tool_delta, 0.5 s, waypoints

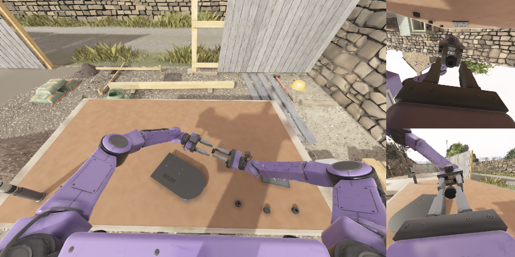R 123 621 349, -92 -14 37, 39 -14 91, 28. L 87 615 364, 91 14 -38, 40 -14 91, 43. Base. Camera 772, 0 77 64, 100 0 0

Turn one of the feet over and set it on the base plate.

R500500500500500500490 L499500512500500500499 B500500500
